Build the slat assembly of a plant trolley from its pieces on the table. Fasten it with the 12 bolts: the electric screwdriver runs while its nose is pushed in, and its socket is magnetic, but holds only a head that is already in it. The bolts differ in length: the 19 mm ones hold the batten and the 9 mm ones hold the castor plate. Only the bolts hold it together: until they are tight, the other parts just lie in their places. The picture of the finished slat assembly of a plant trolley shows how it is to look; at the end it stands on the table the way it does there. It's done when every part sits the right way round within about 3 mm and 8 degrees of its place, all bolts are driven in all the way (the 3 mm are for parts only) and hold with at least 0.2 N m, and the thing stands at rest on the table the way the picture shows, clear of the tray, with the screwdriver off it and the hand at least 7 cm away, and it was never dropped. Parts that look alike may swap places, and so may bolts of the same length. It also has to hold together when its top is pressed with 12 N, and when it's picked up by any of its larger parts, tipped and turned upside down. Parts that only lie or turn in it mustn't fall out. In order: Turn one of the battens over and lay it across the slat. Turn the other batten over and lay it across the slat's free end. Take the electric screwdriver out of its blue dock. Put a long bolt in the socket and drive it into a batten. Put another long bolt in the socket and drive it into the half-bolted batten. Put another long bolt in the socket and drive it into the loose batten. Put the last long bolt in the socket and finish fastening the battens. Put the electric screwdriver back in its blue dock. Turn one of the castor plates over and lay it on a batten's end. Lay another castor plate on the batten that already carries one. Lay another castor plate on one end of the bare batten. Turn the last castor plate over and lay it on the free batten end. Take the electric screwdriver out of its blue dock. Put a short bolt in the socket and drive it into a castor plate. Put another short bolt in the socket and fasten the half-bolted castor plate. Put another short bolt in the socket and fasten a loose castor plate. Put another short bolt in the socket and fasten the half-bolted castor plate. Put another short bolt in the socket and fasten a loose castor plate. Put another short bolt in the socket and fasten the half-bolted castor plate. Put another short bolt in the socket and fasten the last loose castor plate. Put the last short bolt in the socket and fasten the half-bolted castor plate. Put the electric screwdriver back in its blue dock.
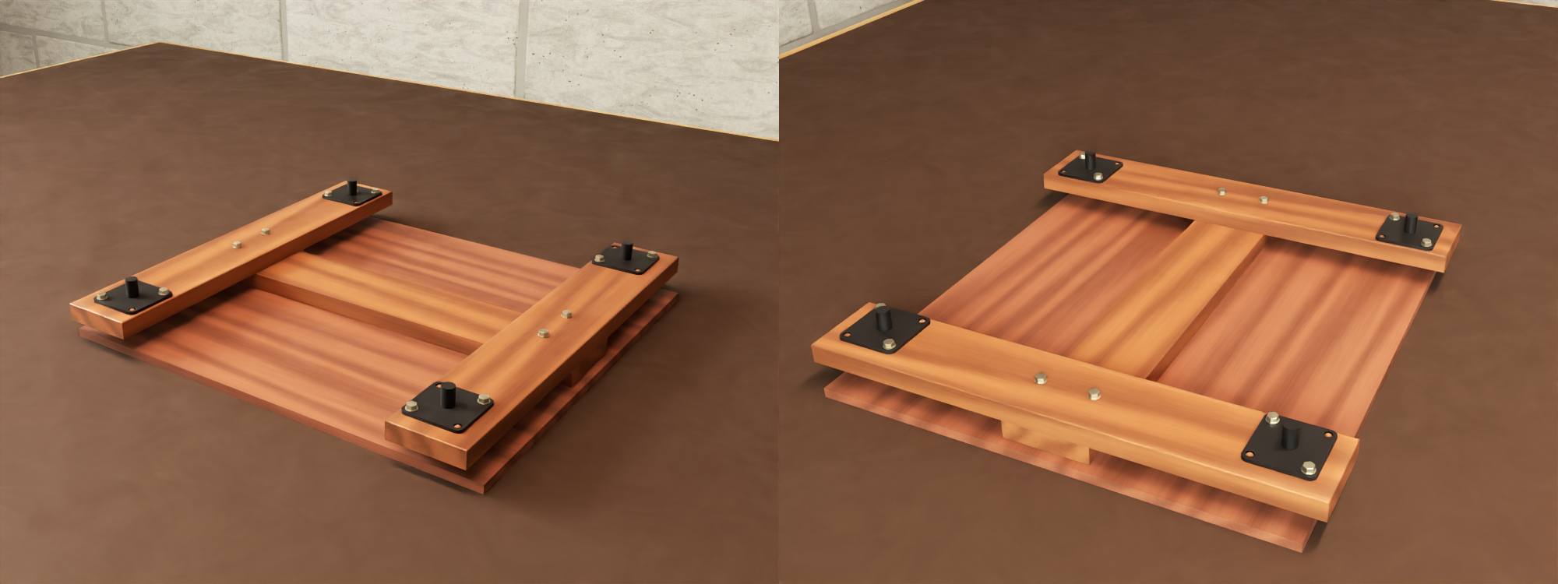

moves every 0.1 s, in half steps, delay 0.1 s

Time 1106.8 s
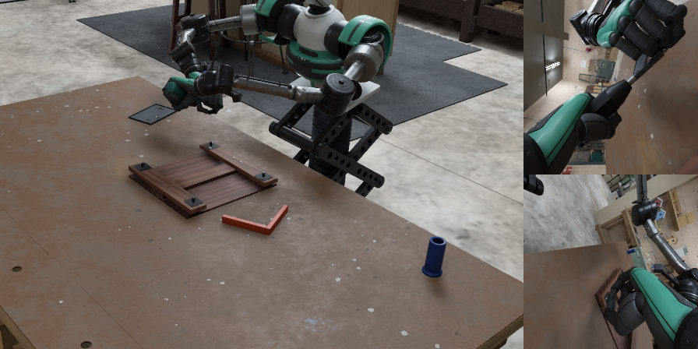C528 R469716756494588453589483457000t518540605i520553607m506545564r490542557l478541552e450682870 L442701729435575488545525414000t537435602i520464572m505466572r491471569l479472568e563682725

R502496501
hold
Lt496492495
hold
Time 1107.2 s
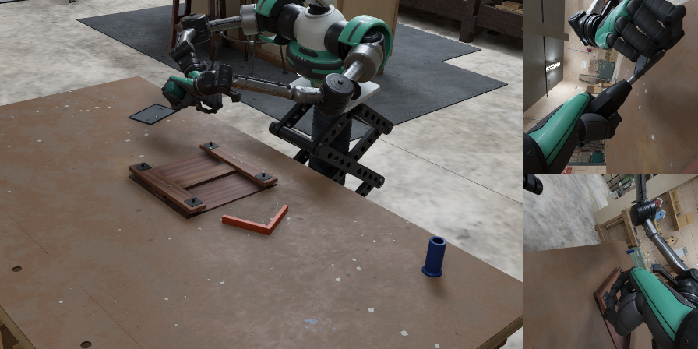C528 R469716756494588453589483457000t518540605i520553607m506545564r490542557l478541552e450681870 L441701729435575488545525414000t537435602i520464572m505466572r491471569l479472568e562682725

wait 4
Rt501502499
hold
hold
Li502492479
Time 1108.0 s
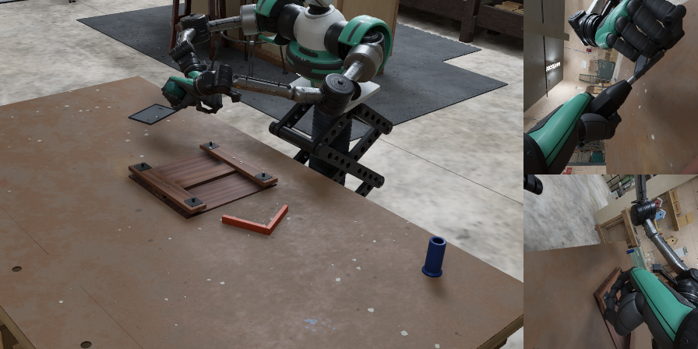C528 R469716756494588453588483457000t518540605i520553607m506545564r490542557l478541552e450681870 L441701729435575488545525415000t536435602i519464572m505466572r491471569l479472568e562682725

hold
hold
Lt498492495
hold
hold
hold
Ll499487479
hold
hold
hold
hold
Ll498487479
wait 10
Lt497493496
R501500503498498496500
R501502505493492491500
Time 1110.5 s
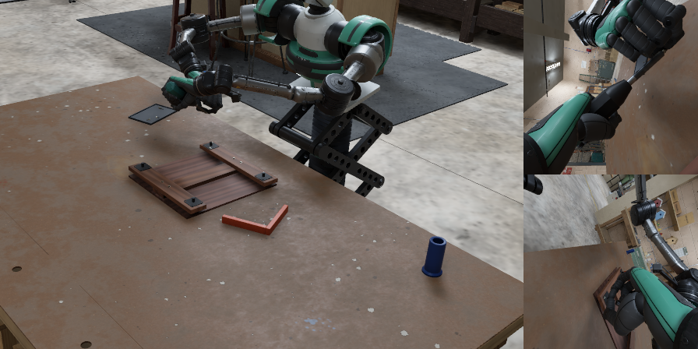C528 R469716756494588453588483457000t518540605i520553607m506545564r490542557l478541552e450681870 L441701729435575488545525415000t537435602i520465572m505466572r491471569l479472568e562682725

R503504507491488488500
R501502505490486485500
R501500503489486484500
R499500502489484484500t500503499
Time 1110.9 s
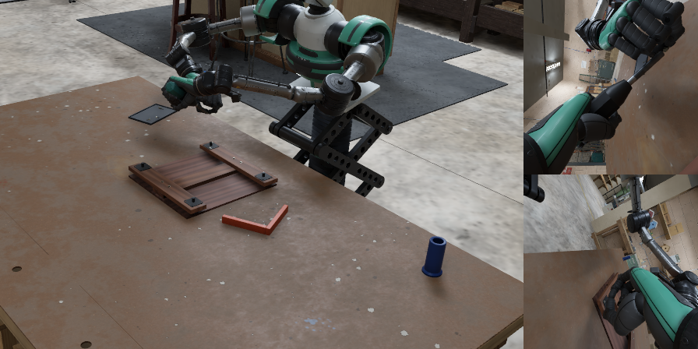C528 R470717757505585448590473464000t518540605i520553607m506545564r490542557l478541552e451685870 L441701729435575488545525415000t537435602i520465572m505466572r491471569l479472568e562682725

R500502500490484485500 Lm501490482
R500500500490486485500
R502500501490486485500i500497499
R501500503489486484500
